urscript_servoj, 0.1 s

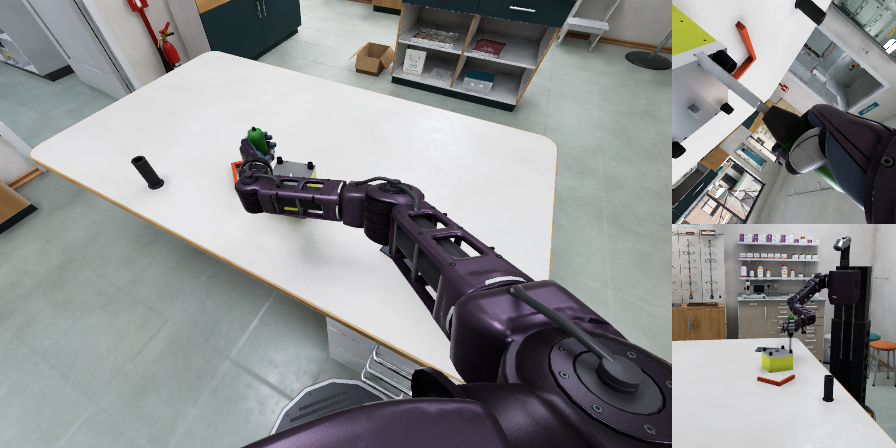R joints 63 11 -83 68 -19 -65 5, 694 -43 974, 70 -70 -14, 70 71 -8, 0, tips 12 37 100, 18 38 104, 5 28 99, -10 38 102, -24 40 91. Torso joints 696. Base. Head -18 54. Camera 120 -24 1408, 56 -18 -81, -31 -95 0
servoj([1.1000, 0.1868, -1.4457, 1.1921, -0.3257, -1.1289, 0.0942])
rq_move(255)
set_thumb([0.012, 0.037, 0.100])
set_index([0.018, 0.038, 0.104])
set_middle([0.005, 0.028, 0.099])
set_ring([-0.010, 0.038, 0.102])
set_little([-0.024, 0.040, 0.091])
set_torso([0.696])
set_base([0.000, 0.000, 0.0000])
set_head([-0.3158, 0.9411])

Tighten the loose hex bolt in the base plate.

servoj([1.0980, 0.1842, -1.4482, 1.1869, -0.3315, -1.1282, 0.0974])
set_thumb([0.018, 0.061, 0.087])
set_index([0.014, 0.009, 0.081])
set_middle([0.005, 0.026, 0.097])
set_ring([-0.010, 0.039, 0.102])
set_little([-0.024, 0.038, 0.090])
